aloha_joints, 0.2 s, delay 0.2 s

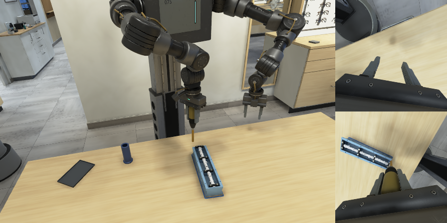R joints 86 11 -119 109 -63 -14 77, 409 -98 220, 0 0 -100, -94 -33 0, 34. L joints 69 36 -117 103 -54 -24 105, 401 268 115, 0 0 -100, 73 68 0, 60. Torso joints 932. Base. Camera 1123 -507 744, -80 32 -51, 41 91 -7
[1.207, 0.635, -2.034, 1.790, -0.950, -0.427, 1.838, 0.55, 1.492, 0.184, -2.074, 1.908, -1.098, -0.239, 1.347, 0.31, 0.932, 0.000, 0.000, 0.000]

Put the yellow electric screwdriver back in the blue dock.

[1.205, 0.634, -2.034, 1.789, -0.949, -0.429, 1.838, 0.55, 1.518, 0.364, -2.102, 2.109, -1.105, -0.309, 1.486, 0.22, 0.933, 0.000, 0.000, 0.000]
